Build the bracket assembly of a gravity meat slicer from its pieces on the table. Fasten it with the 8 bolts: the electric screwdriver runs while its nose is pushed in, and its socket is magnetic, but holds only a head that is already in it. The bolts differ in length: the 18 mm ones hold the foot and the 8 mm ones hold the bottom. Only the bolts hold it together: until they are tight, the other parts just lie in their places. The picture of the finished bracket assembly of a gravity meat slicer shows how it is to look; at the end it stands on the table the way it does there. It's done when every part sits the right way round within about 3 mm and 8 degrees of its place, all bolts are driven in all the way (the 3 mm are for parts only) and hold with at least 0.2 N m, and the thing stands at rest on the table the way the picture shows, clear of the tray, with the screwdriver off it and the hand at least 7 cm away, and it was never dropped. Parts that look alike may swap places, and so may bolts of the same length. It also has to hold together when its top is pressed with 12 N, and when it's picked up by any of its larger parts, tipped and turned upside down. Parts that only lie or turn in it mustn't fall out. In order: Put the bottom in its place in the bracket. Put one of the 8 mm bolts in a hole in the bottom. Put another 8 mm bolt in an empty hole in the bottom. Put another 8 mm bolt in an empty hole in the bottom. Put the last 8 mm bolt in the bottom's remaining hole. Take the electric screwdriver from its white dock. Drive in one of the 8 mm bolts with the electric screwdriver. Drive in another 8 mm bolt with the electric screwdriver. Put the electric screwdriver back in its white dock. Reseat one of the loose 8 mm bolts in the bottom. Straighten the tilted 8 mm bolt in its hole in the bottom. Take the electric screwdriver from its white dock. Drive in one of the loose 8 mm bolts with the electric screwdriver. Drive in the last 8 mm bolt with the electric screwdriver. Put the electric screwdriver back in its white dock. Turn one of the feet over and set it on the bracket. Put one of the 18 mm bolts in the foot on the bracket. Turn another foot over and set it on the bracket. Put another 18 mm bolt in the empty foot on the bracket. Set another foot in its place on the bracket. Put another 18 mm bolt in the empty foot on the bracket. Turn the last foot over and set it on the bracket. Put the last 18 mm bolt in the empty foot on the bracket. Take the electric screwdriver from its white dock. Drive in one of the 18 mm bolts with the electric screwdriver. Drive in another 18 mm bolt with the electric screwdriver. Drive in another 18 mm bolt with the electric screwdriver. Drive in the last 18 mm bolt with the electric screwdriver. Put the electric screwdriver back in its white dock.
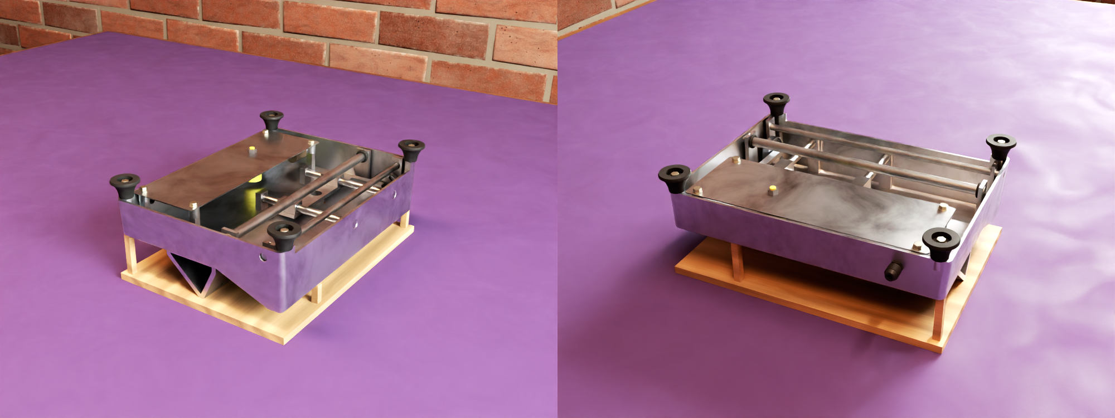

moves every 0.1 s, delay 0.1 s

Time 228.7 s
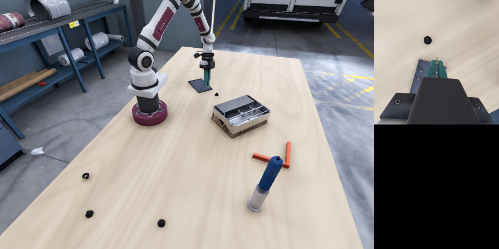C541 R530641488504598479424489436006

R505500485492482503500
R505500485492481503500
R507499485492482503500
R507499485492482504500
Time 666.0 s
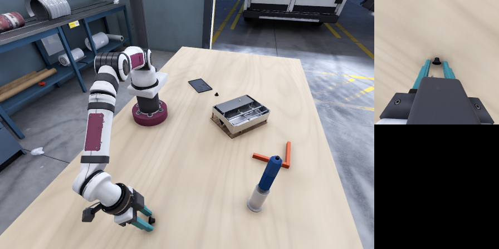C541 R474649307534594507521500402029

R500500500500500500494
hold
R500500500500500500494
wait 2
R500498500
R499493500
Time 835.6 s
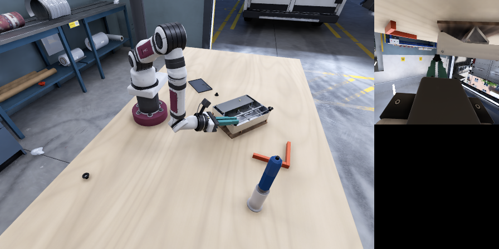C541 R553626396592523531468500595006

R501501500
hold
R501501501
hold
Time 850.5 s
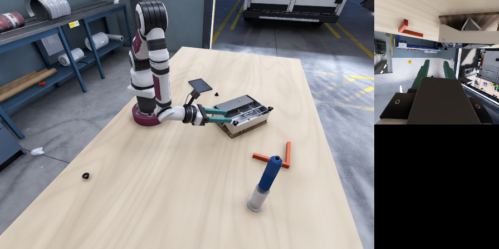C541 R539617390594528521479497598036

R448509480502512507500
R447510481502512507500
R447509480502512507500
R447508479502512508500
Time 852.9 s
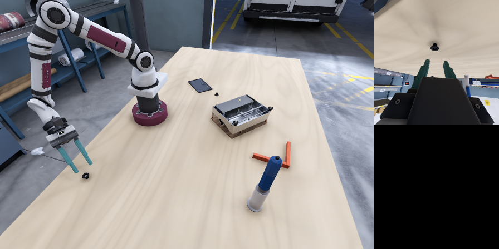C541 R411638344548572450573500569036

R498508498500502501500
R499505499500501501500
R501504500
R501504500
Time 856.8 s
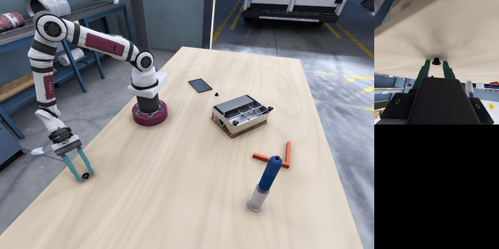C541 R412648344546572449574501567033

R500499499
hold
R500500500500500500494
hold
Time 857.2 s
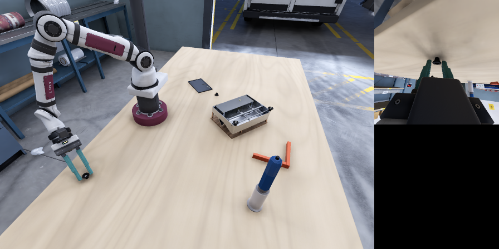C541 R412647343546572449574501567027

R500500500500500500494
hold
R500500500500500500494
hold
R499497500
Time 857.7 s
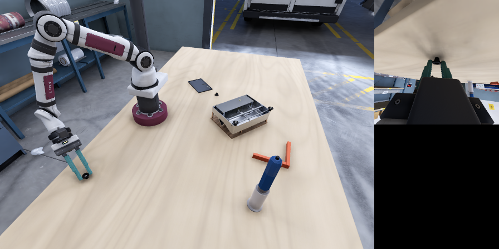C541 R412647343546572449574501567023

R499493500
R499490501
R500491501
R501491500
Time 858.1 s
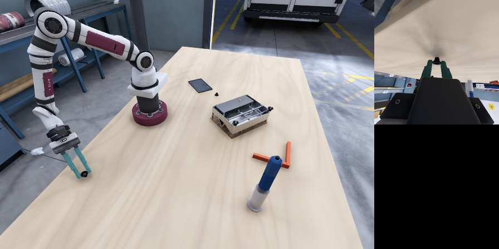C541 R411645344546573449574501567023

R501491500
R501493500
hold
hold
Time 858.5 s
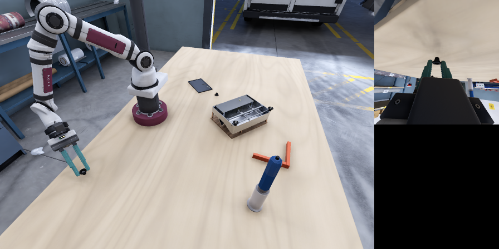C541 R412641343546572449574501567023

hold
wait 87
R501493500
R503482499500499500500
R515478495500496500500
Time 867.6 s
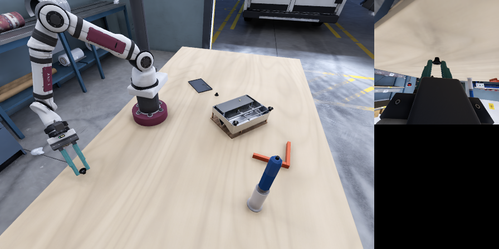C541 R412639344546573449574501567023

R532482489500491499500
R547488487500487499500
R554492488500485499500
R556494492499484499500
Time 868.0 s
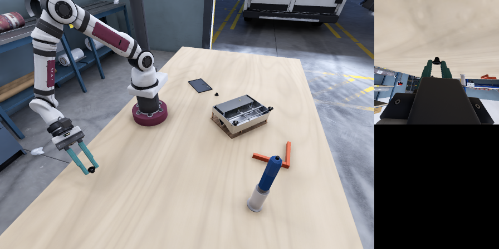C541 R426633339552573456564501577023

R555495496499484499500
R555495501500484499500
R555495506500484499500
R555494509500483499500
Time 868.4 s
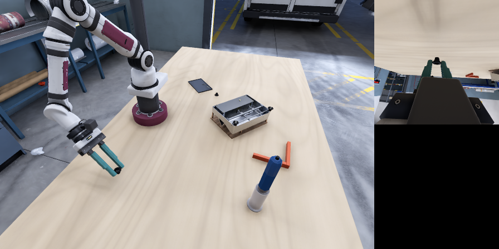C541 R449631338561573469545501589023

R554494510500483499500
R554494512500483498500
R555496516500483498500
R555496520500483499500
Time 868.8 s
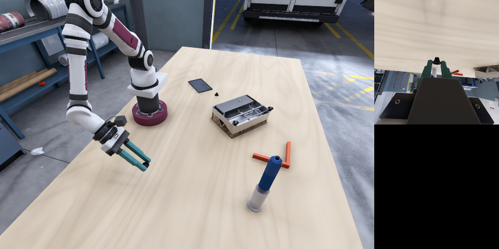C541 R475628344567573486520501598023

R552494524500483499500
R549493528500483499500
R548494532500483499500
R547494536501482499500
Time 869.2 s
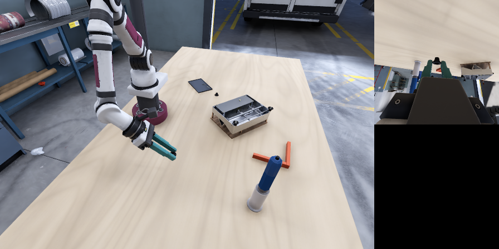C541 R496626355568573502496501600023

R546495539501482498500
R543496541501482498500
R540497543501482499500
R537497545501482499500
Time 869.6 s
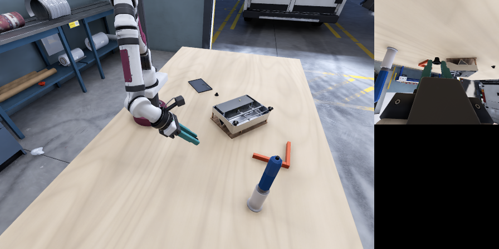C541 R512624369566573517474500597023

R534497546500482499500
R531496548500482499500
R527495549501481499500
R523494551501481499500
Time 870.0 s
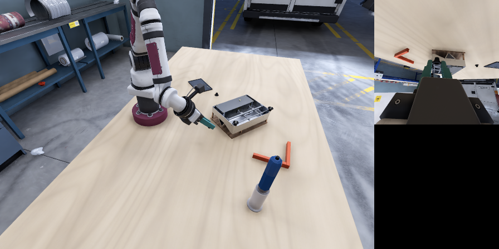C541 R526623389559573533450501587023

R518495554501481499500
R513495556501481499500
R510495557502481499500
R506496552502482499500
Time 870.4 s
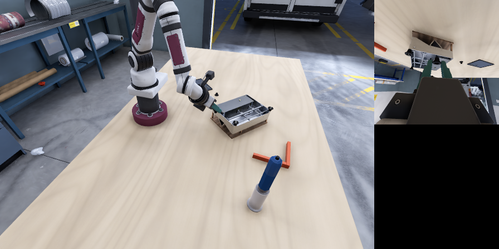C541 R534621411548573548429501570023

R503498544501484499500
R500503532501488500500
R499509521501493500500
R499512511501496500500
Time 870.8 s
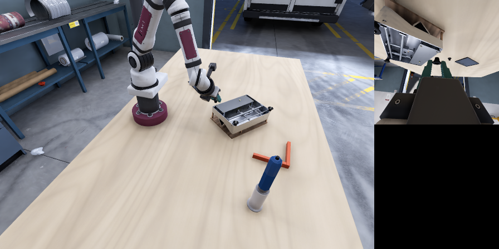C541 R535621428538573557416500555023

R499511505
R499508502
R499506500
R499504500
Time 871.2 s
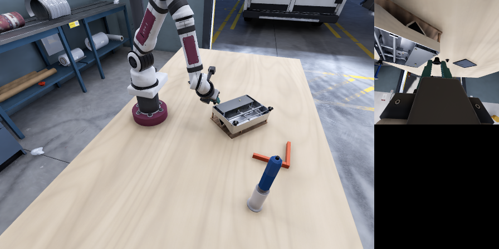C541 R534626430536572559415500553023

R500502500
R501502500
hold
R501501500
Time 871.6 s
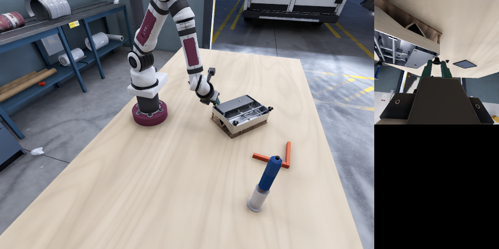C541 R534627430536572559415500553023

R500501500
hold
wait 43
R500501500
R500502501
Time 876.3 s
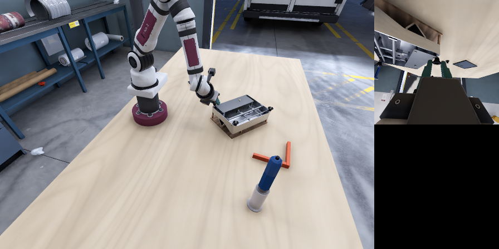C541 R534627430537572559415500553023

R499503501
R499503501
hold
hold
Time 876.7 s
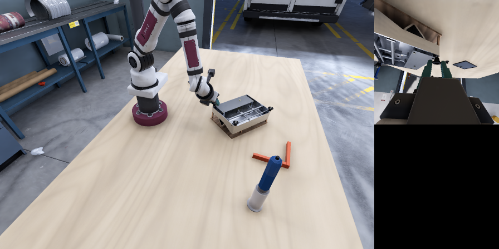C541 R534628430536572559415500553023

R500500500
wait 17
R499500499502500499500
R499500499504500498500
R499501499
R500502500
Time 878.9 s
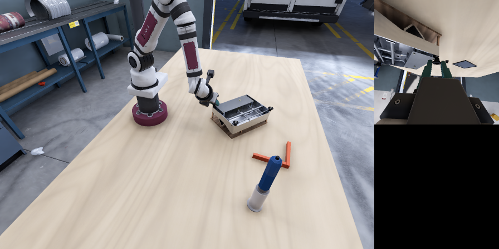C541 R534628430538570561415500553023

hold
R500501500
hold
hold
hold
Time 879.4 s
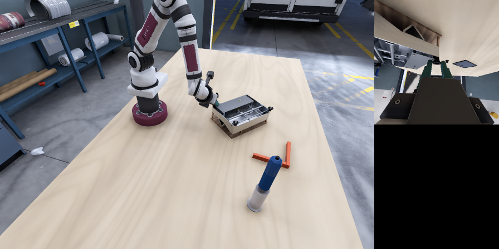C541 R534629430538570561415500553023

R500501500
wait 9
R500501500500500500515
R500501500500500500509
hold
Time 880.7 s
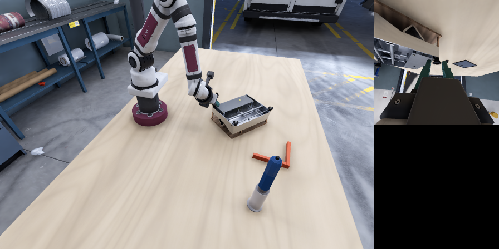C541 R534629430538569561415499553035

hold
hold
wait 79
R500498500
R500496500
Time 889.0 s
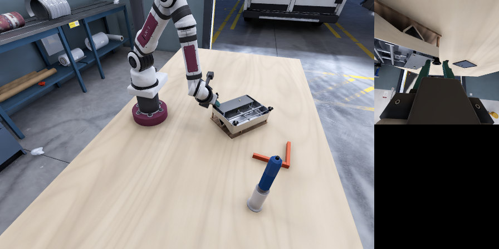C541 R534629430538570561415500553032

R500493501
R500490501500500500494
R500487502499499500500
R500485504498498500500
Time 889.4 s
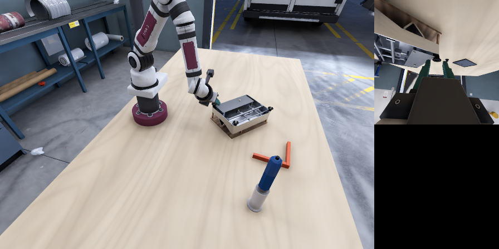C541 R534626430538570561415500553032

R499490511496494499494
R498498519494490499500
R498505526491487498500
R498507529489486498500
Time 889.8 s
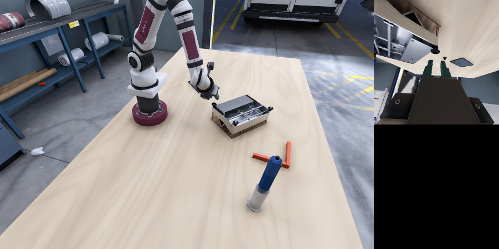C541 R533623435533573559411503546020

R497508531489484498500
R497507532489484498500
R497506533488484498500
R497505532488484498500
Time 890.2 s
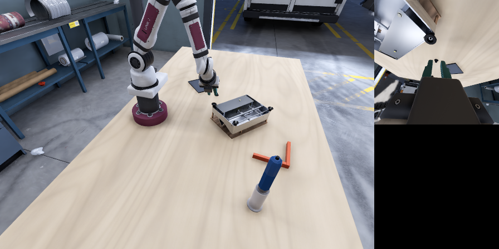C541 R533626448523582553404512524020

R497505532489484498500
R497506532489484498500
R497507532489484498500
R498508531489484498500
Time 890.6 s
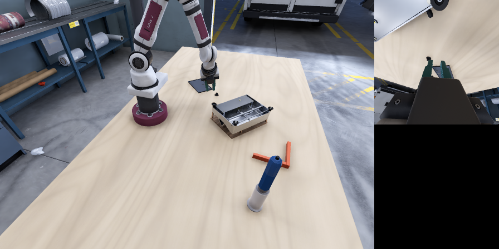C541 R531628461515590542401516499020

R499508531489484498500
R499507530489484498500
R499507531489483498500
R500507531488483498500
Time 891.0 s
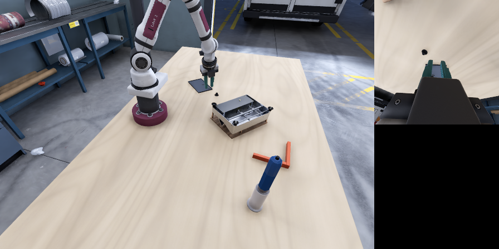C541 R531632474509595528405517474020

R500507532488484498500
R500506532489484498500
R499505532489484498500
R499504533489484498500
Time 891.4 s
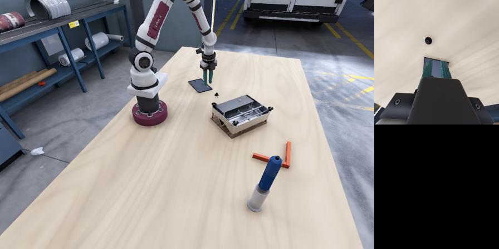C541 R531634488507599513415513449020

R500504531489485498500
R501506528490485498500
R501512521492488499500
R500518514495492499500
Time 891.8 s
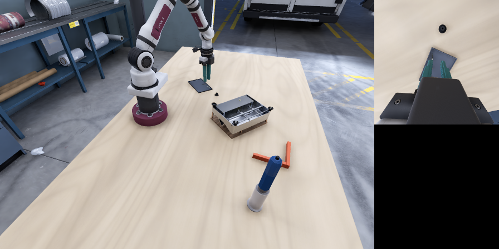C541 R530636501508600498429504430020

R499519507498496499500
R499515503
R500511500500500500500
R501508499500500500500
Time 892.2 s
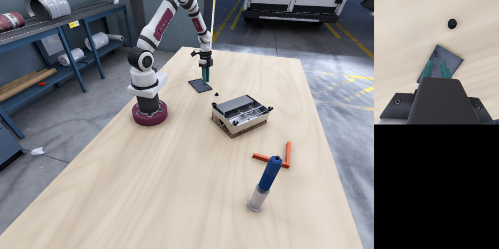C541 R530644505509599493434501425020

R501505499
R501504499
hold
R500502500
